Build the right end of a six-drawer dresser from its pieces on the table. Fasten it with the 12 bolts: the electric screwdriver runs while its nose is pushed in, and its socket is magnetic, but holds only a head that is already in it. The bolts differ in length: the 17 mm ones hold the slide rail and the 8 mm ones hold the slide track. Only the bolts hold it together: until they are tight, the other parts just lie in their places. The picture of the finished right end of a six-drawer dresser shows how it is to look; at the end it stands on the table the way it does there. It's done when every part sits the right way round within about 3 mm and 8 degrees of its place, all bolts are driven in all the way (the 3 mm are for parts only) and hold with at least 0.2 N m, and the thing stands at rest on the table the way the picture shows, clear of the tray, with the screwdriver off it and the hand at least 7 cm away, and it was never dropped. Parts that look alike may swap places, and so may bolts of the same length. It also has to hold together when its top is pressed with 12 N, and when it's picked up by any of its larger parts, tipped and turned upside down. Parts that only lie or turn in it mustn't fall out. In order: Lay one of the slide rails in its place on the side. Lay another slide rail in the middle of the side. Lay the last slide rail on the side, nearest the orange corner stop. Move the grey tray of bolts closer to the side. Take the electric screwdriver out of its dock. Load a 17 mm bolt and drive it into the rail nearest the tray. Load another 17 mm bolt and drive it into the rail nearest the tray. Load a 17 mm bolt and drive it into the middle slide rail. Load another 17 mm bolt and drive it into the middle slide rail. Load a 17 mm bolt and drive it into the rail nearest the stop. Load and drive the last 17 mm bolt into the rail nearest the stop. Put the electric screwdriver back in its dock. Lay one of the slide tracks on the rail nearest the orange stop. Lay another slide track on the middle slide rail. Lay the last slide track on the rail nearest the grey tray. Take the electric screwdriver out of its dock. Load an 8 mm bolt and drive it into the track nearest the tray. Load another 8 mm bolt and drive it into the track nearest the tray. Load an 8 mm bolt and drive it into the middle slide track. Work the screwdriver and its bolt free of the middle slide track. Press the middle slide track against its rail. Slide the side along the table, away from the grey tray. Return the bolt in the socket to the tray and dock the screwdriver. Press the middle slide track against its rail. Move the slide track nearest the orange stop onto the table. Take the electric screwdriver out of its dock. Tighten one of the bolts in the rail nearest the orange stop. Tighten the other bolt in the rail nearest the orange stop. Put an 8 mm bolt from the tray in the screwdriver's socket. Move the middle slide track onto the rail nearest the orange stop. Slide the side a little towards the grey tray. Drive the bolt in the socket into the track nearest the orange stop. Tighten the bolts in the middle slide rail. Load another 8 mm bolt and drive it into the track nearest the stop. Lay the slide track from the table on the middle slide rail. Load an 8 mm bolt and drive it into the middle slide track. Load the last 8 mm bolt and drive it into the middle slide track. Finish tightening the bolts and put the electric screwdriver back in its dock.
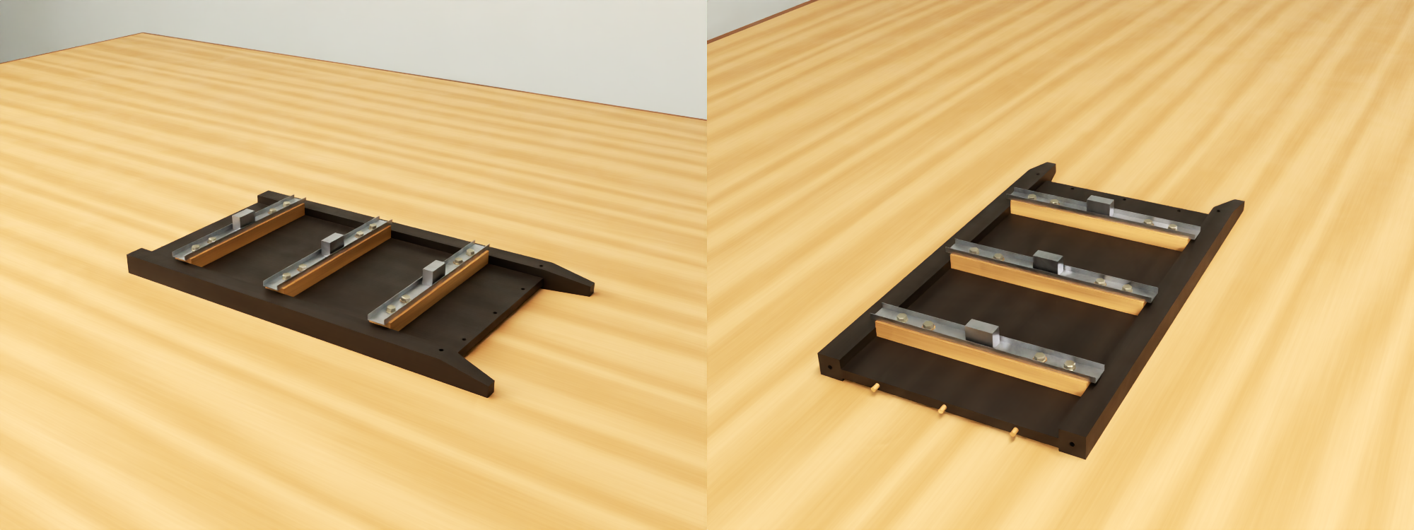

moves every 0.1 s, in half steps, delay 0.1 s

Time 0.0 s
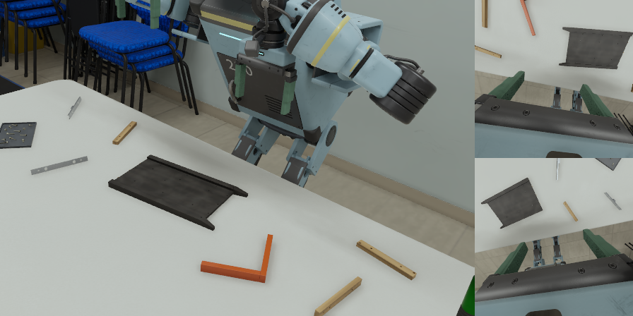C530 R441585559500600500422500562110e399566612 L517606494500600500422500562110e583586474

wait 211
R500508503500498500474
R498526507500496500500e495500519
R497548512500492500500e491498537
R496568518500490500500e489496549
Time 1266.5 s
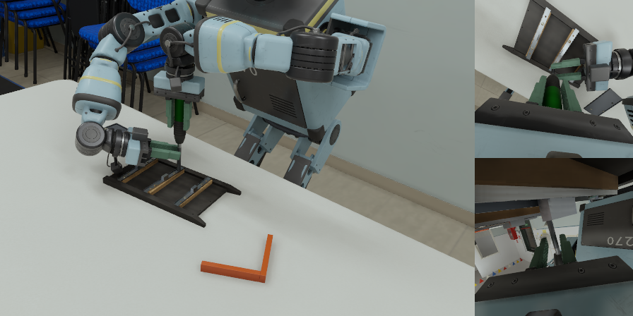C530 R471657525596521519481500598024e427599576 L471638523500600499403500523030e539577489

hold
hold
hold
hold
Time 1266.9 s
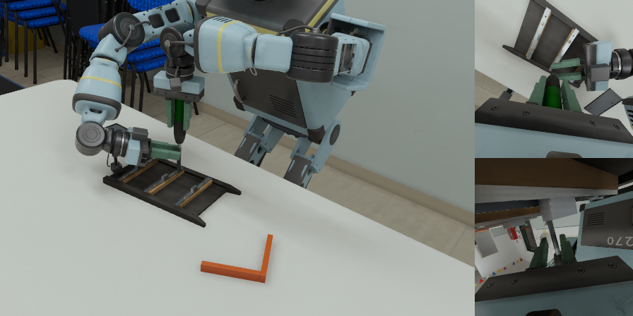C530 R471657525596521519481500598024e427599576 L471638523500600499403500523030e539577489

L500500500
hold
L498498501
L498498501503500500514
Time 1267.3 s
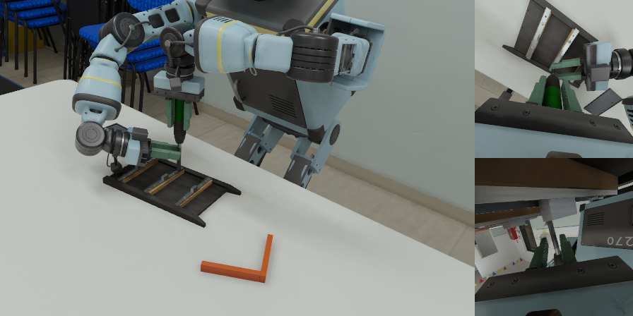C530 R471657525596521519481500598024e427599576 L471638523500600499403500523031e539577489

L498500501503500500505
hold
hold
L500498500501500502510
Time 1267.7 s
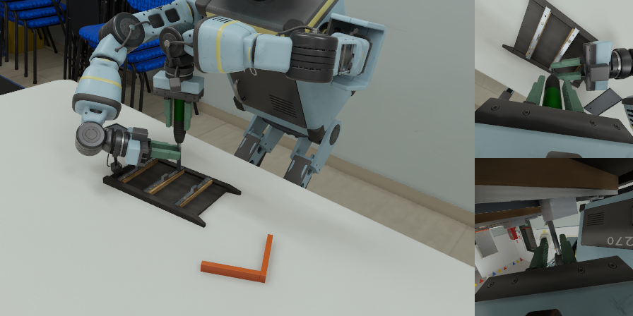C530 R471657525596521519481500598024e427599576 L470638523500600500403500523036e539577489

hold
hold
hold
hold
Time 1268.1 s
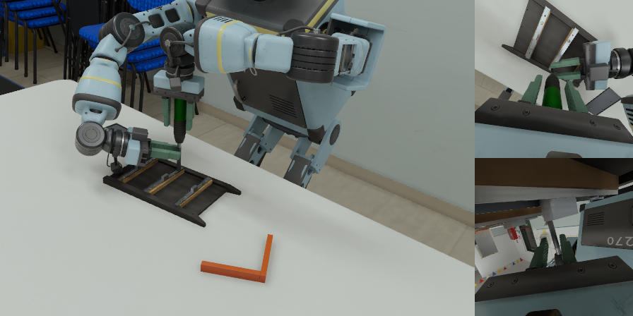C530 R471657525596521519481500598024e427599576 L470638523500600500403500523046e539577489

hold
hold
hold
hold
